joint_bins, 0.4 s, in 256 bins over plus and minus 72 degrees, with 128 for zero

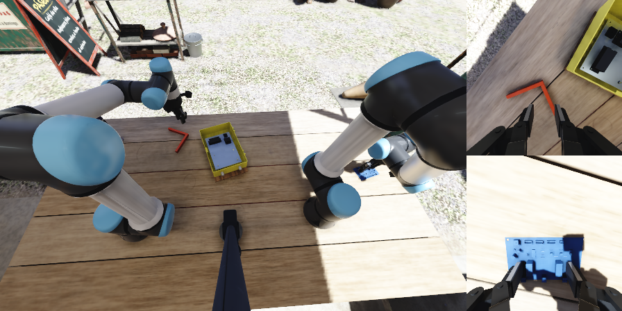R joints -78 2 143 145 90 87, 260 -727 25, 0 0 -100, -26 97 0, 66. L joints 7 5 111 117 90 -41, 532 227 171, 0 0 -100, -74 -67 0, 33. Camera -94 -4 847, 50 -3 -87, -6 -100 0

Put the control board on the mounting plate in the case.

128 128 128 128 128 128 126 128 128 128 128 128 128 99
